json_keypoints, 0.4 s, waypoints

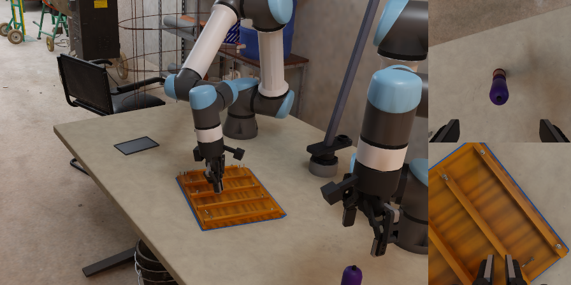R 467 12 848, -13 16 -98, 80 60 0, 13. L 542 577 1054, 0 0 -100, -27 -96 0, 84. Camera 1157 989 1547, -51 -75 -43, -83 55 4
{"right": {"points": [481.6, -7.4, 965.4, 453.5, 2.4, 848.0, 479.5, 22.1, 848.0]}, "left": {"points": [541.4, 577.2, 1173.7, 527.6, 526.5, 1053.9, 556.0, 626.9, 1053.6]}}

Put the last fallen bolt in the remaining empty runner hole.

{"right": {"points": [495.8, -11.8, 968.5, 477.7, -5.4, 848.9, 509.6, 1.2, 848.9]}, "left": {"points": [541.4, 577.2, 1173.8, 527.5, 526.5, 1054.0, 556.0, 626.9, 1053.7]}}
